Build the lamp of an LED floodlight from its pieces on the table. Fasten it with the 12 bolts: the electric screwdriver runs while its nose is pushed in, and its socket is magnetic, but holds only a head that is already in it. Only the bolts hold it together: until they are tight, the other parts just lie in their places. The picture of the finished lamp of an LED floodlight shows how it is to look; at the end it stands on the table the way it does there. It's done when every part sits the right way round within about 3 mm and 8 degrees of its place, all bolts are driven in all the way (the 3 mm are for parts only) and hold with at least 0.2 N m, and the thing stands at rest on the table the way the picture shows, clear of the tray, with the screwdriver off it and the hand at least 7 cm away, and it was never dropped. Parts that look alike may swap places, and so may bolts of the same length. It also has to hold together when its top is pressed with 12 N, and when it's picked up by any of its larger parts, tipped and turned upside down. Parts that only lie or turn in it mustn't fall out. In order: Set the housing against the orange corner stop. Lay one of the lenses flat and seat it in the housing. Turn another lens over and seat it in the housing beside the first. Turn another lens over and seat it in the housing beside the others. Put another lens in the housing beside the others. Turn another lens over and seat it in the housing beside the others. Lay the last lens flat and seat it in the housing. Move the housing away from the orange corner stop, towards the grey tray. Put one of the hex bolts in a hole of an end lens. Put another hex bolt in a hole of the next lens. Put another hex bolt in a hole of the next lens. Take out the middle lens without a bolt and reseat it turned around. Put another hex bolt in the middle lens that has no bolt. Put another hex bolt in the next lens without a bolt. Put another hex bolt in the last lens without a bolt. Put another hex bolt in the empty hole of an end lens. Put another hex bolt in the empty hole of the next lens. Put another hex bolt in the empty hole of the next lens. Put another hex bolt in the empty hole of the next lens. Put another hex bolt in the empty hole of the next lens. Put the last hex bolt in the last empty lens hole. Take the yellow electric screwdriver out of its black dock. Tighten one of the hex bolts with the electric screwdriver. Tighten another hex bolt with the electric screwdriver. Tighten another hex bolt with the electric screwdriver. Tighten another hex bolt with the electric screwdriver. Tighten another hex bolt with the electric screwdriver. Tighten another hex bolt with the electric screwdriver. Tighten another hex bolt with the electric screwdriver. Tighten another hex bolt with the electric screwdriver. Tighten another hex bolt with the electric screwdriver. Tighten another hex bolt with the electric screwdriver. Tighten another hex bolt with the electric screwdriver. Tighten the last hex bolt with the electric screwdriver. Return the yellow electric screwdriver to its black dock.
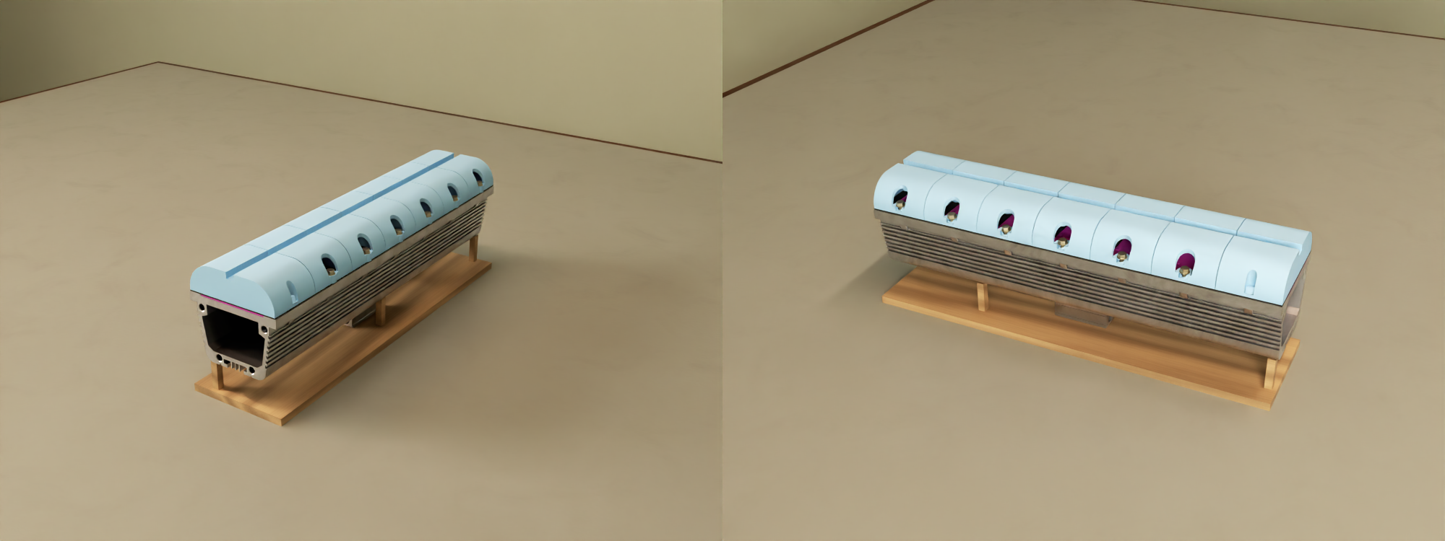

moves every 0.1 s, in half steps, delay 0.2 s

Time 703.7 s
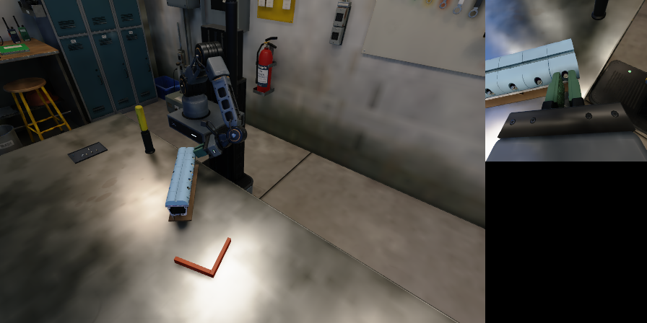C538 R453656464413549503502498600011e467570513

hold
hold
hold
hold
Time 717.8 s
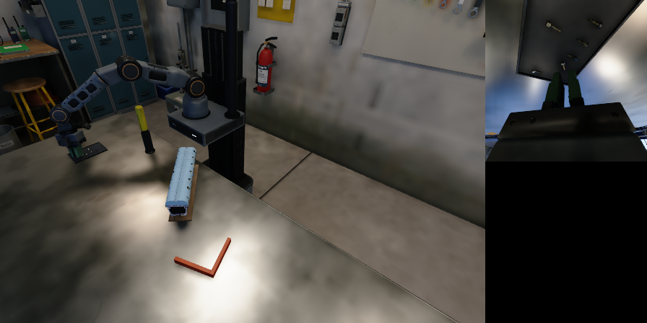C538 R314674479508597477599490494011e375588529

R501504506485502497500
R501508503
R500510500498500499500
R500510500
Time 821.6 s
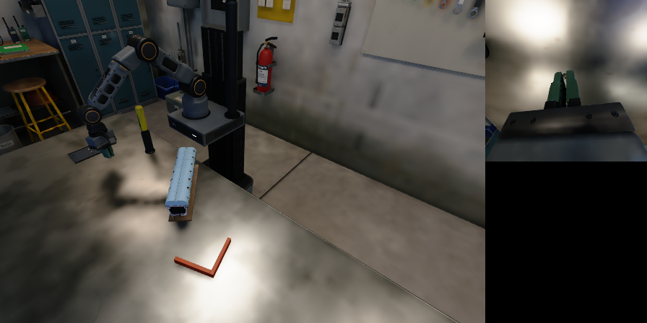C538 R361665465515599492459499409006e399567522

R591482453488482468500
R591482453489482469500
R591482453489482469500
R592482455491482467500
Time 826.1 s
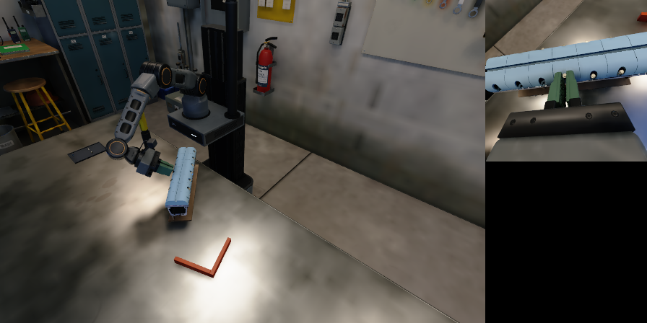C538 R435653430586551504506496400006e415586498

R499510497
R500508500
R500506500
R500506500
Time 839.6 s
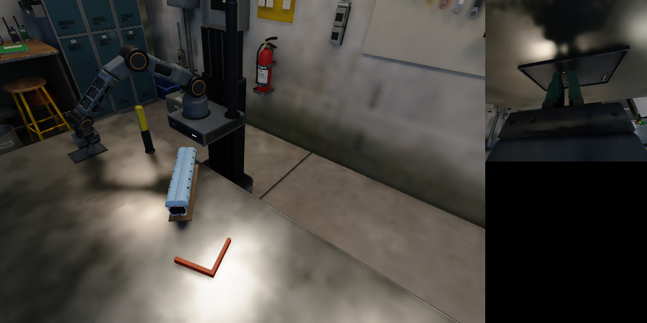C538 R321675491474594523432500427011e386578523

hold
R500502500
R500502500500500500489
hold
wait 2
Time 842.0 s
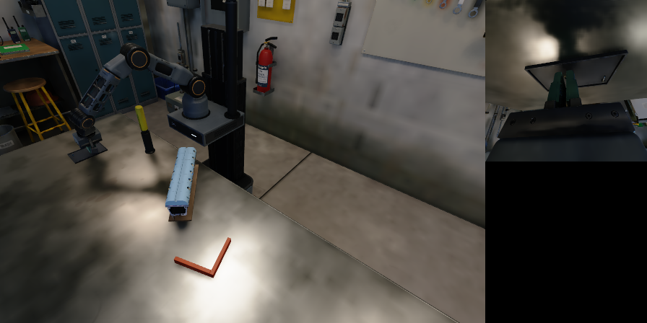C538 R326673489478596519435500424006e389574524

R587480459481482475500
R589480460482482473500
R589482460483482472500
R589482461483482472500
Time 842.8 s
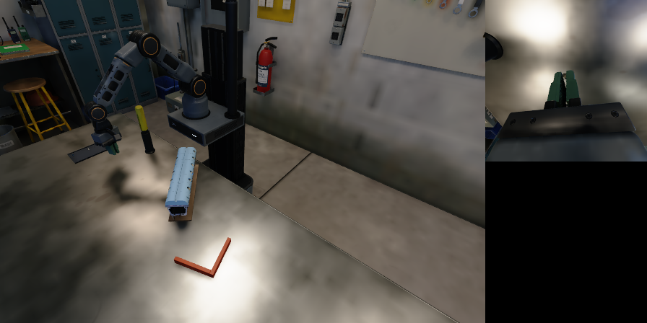C538 R364665472515598492458499409006e401563525

R587480459488482468500
R588480462488482468500
R589480460489480469500
R590480459491480467500
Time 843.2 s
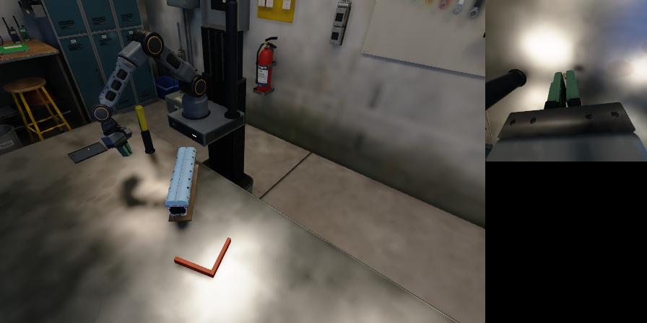C538 R384661463539591487471498404006e404562523

R587480459493482467500
R586482461493482467500
R587480459493480467500
R587482459495480468500
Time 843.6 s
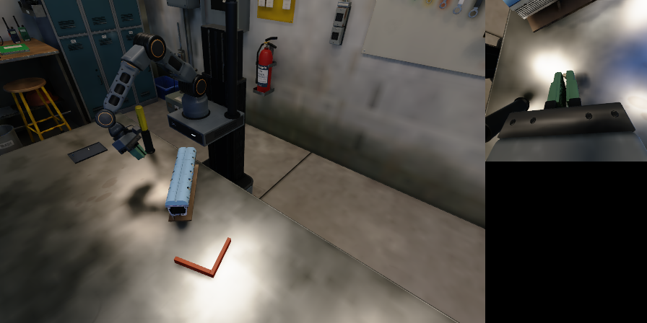C538 R403656454561578489485498401006e407565517

R588480462498482467500
R588480462498482467500
R579484464498482470500
R569490469499484473500
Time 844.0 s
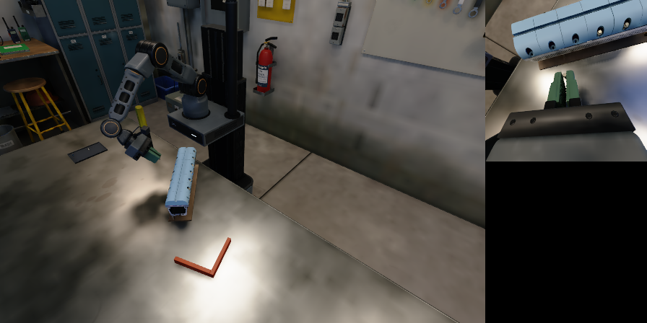C538 R422652446579561498499498400006e411571509

R550502478499490480500
R528514490
R511514498
hold
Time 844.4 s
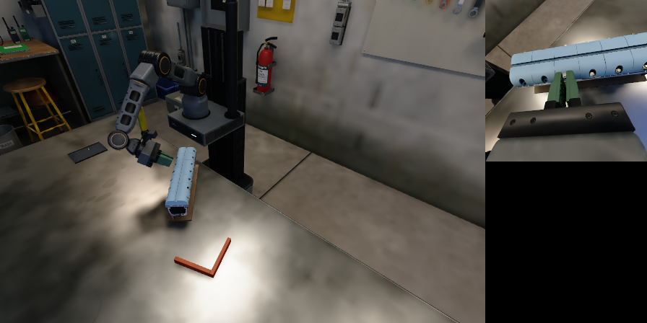C538 R433652441587550504507497400006e414577503

hold
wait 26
R500504500
R501508498
R501510498
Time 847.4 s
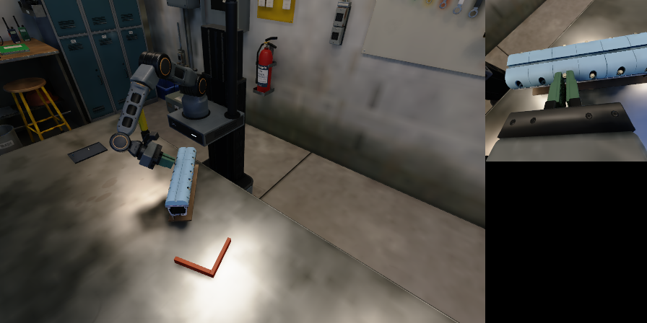C538 R434653441587550504506497400006e414578503

R501508498
R500508500
R500506500
R500506500
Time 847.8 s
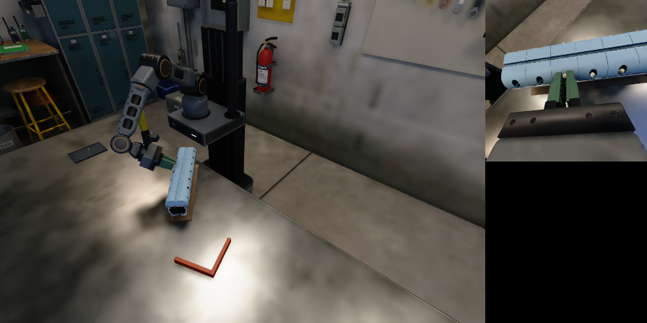C538 R434655441587550504506497400006e414579502

R500504500
R500502500
hold
hold
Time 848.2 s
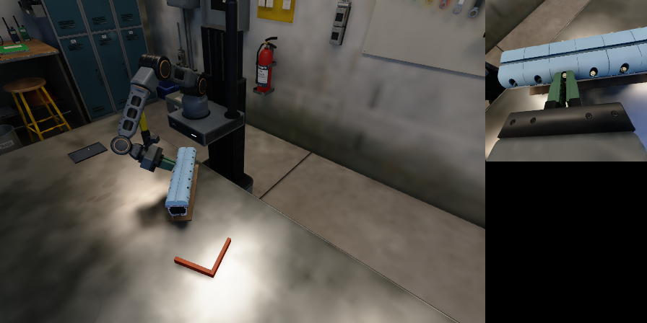C538 R434656441587550504506497400006e414580502

R500500500
hold
hold
hold
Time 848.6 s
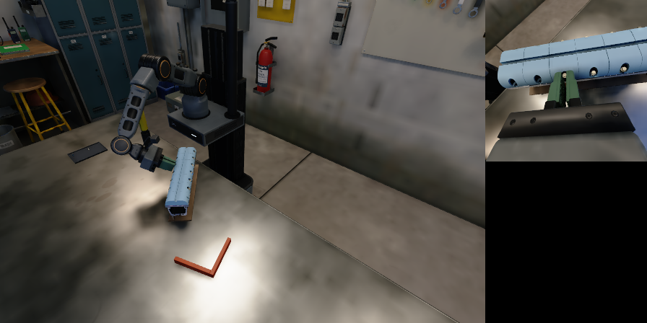C538 R434656441587550504506497400006e414580502

hold
R500500500500500500515
R500500500500500500505
hold
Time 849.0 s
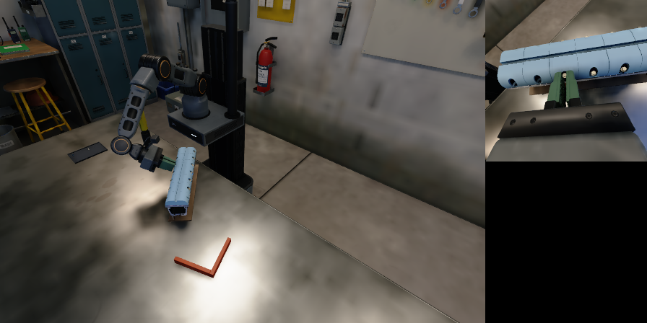C538 R434656441587550504506497400006e414580502

hold
hold
hold
hold
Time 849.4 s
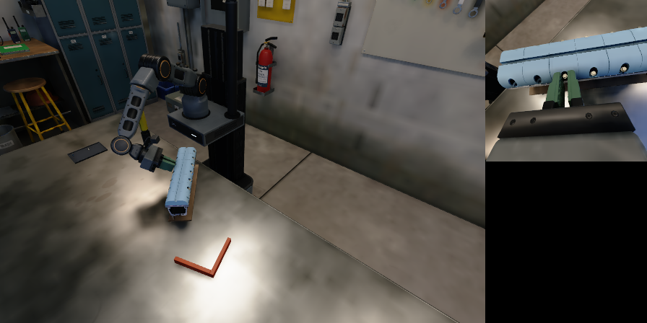C538 R434656441587550504506497400013e414580502

hold
hold
hold
hold
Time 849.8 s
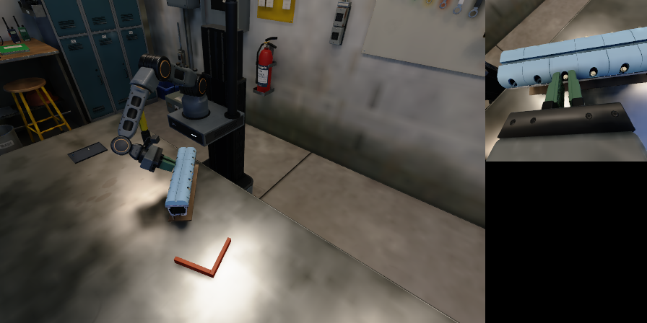C538 R434656441587550504506497400011e414580502

hold
hold
hold
hold
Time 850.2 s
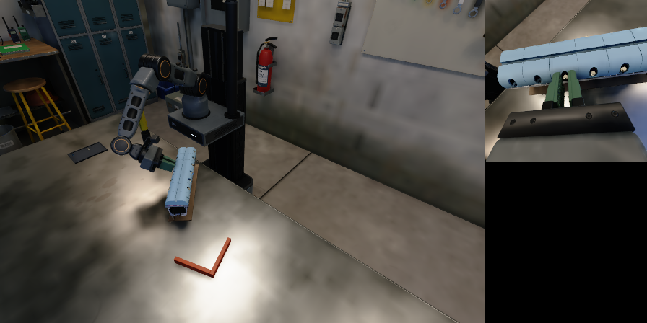C538 R434656441587550504506497400011e414580502

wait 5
R500498500
R494490501
R486482503500496500500
R470486509499488504500
R456498516499478509500
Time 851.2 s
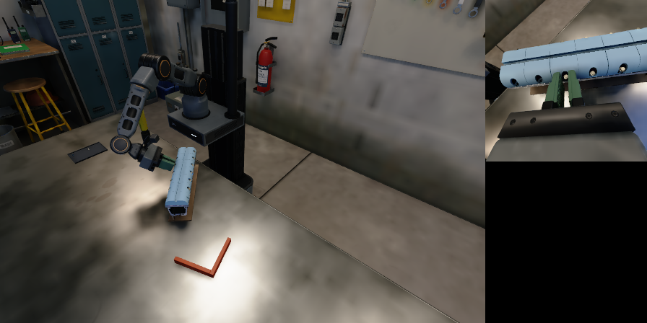C538 R433654441587550505508497400011e413579502

R447506522498470513500
R442512526498468513500
R438512528496466514500
R438512528496466514500
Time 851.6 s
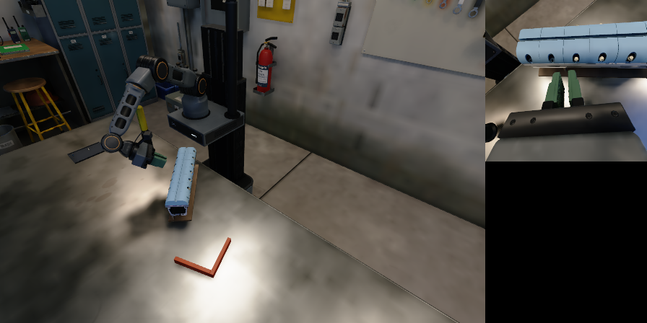C538 R421655445579557521528497404011e410582502

R441512528496464514500
R442512526494466513500
R439512527492466512500
R439512527492464512500
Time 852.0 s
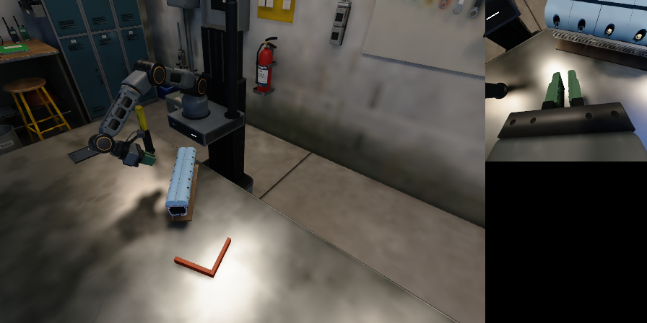C538 R408657451565566537552497414011e407586501

R442512526492464512500
R442512526492466512500
R441510528491466511500
R442510526489466509500
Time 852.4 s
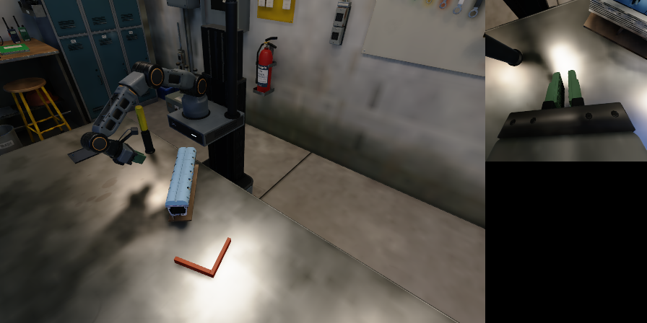C538 R394660457548573548573498431011e405587502

R442510526489466509500
R439512527489464509500
R441512528487464508500
R442512526486466507500
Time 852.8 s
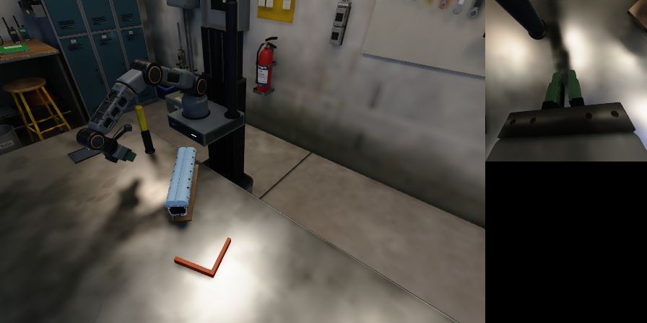C538 R381662463529580552588499453011e403585504

R442510526487466506500
R442510526488466504500
R442510526487466506500
R439510527485466504500
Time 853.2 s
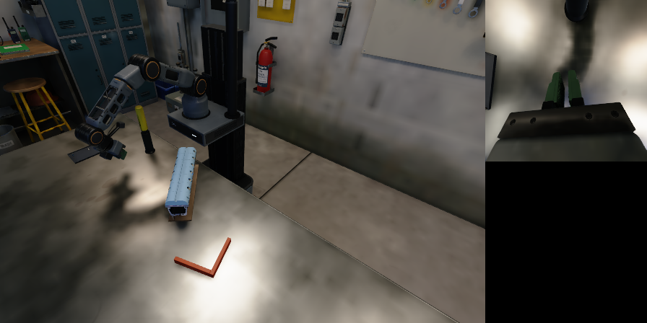C538 R368665469513586549598498478011e401581507

R440510525486466503500
R440510525487466501500
R442512526486466500500
R441510528486466500500
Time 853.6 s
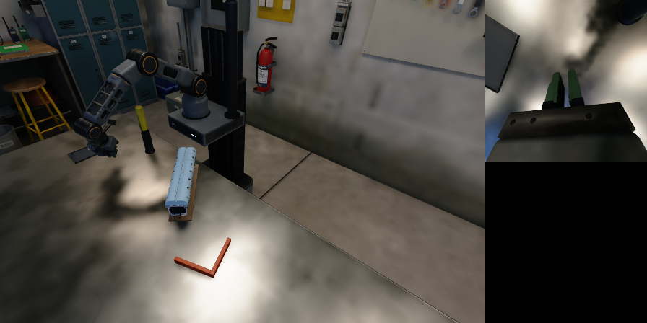C538 R355667475499591541600499504011e398577512

R441510528487466498500
R439510527487466498500
R439510527487466498500
R441510528486466496500
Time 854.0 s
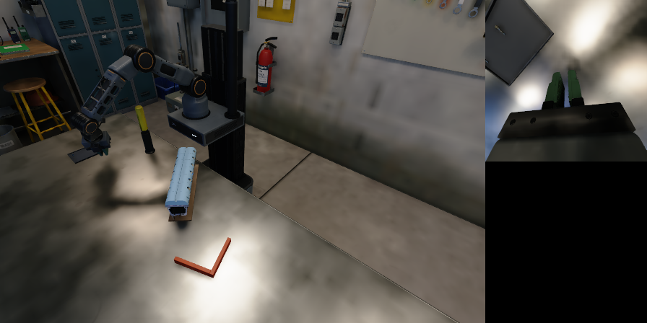C538 R341670481491595530595500530011e393575518

R442510526487466494500
R442510526487466494500
R445510526487468494500
R448510523489472495500
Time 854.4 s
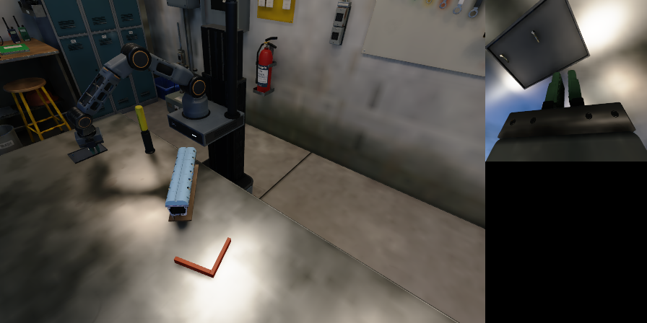C538 R328672487489598518584500554011e387576523

R463508516492478497500
R477504509497486498500
R491500503498494499500
hold
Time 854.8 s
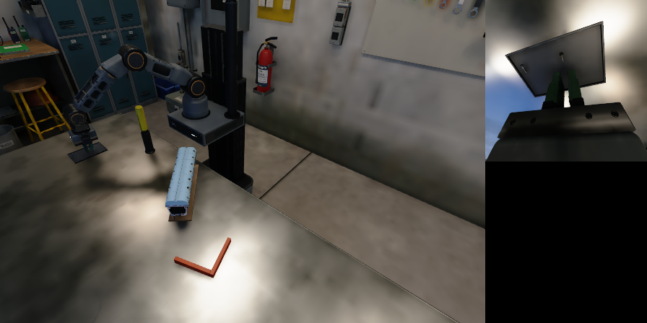C538 R320674491490599511574501567011e383578527

hold
hold
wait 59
R499502502497500498500
R498502503494500494500
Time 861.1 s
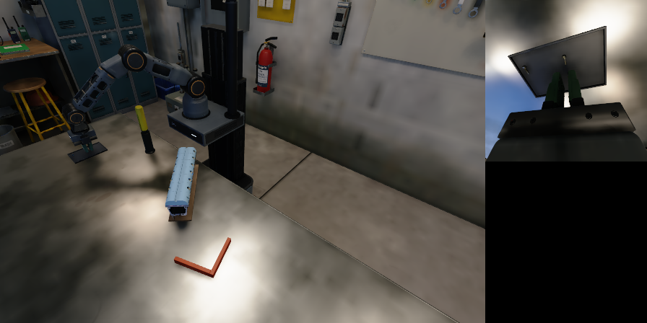C538 R319674491490599510574501568011e383578527

R494502506488500489500
R493502507482500483500
R493502510478498478500
R492502512475498476500
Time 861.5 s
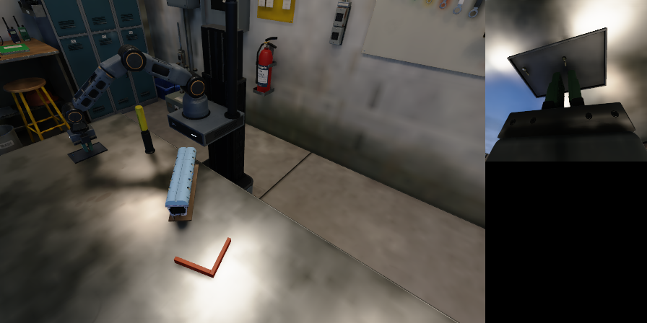C538 R319674492496600503574501568011e380579529

R492500512475500476500
R492500512476500479500
R494502508479500481500
R496502507484500484500
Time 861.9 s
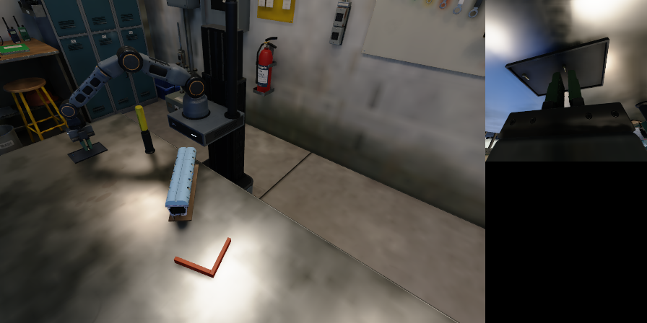C538 R317674494513598485573500568011e375583535

R498504503491500492500
R499508502495500497500
R500510500
R499510502
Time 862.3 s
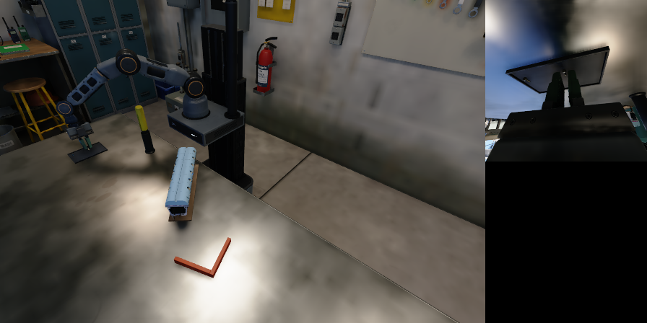C538 R316675496522594476573500568011e372586537

R500506500
hold
R500504500500500500489
hold
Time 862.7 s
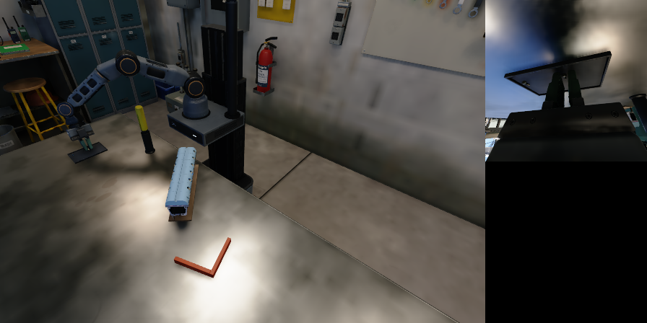C538 R316676496523594475573501568011e372586537

hold
hold
hold
hold
hold
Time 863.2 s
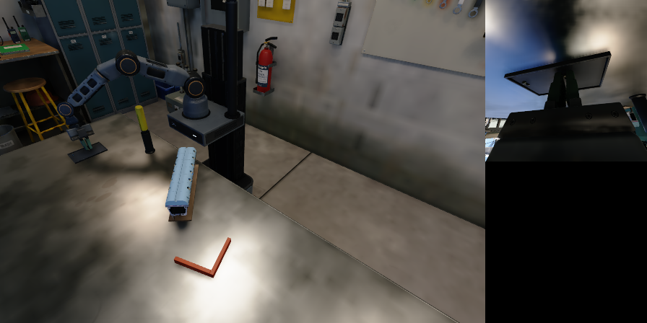C538 R316676496523594475573501568006e372586537

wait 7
R501502498
R502492497
R506482494503504502500
R514480486507512504500
R524486478510520507500
R532488473513526509500
R537488469518530509500
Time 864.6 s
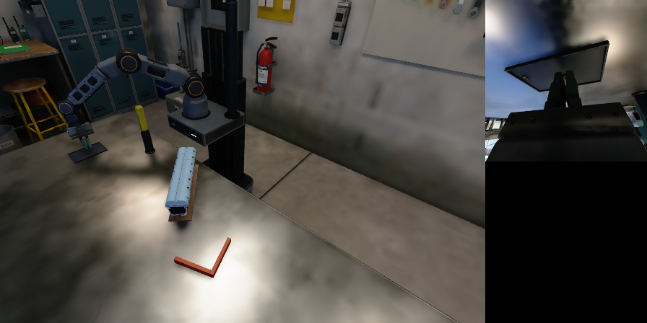C538 R319673493519595477577500564006e375581535

R539488466518532509500
R540488464518530509500
R540488464517530507500
R542488466518532505500
